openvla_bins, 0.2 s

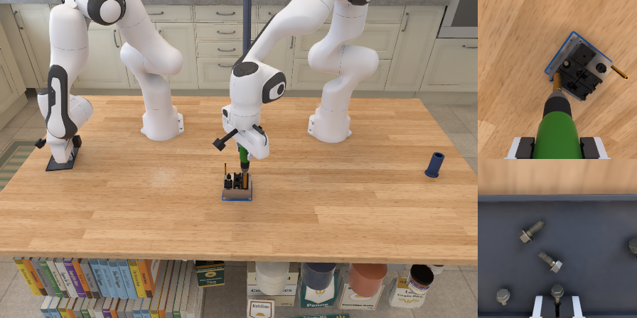R -658 -14 1465, 0 80 61, -14 -60 79, 3. L 19 -22 1178, 0 79 61, -56 -51 66, 35. Camera 894, 0 -79 -61

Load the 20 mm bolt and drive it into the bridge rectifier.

128 128 128 128 128 128 1 128 131 130 128 128 128 0
